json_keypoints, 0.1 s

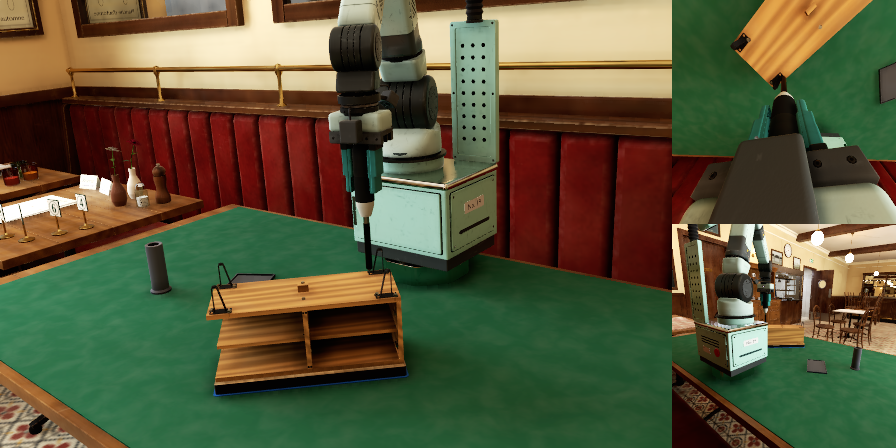R 340 125 297, 0 0 -100, 24 -97 0, 33. Camera 1178 846 573, -69 -66 -30, -67 74 -8
{"arm": {"points": [339.4, 125.2, 416.6, 333.6, 150.5, 296.5, 346.4, 99.1, 296.7]}}

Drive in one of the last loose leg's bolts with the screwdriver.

{"arm": {"points": [339.3, 126.4, 417.1, 336.9, 136.1, 297.0, 341.8, 116.3, 297.1]}}
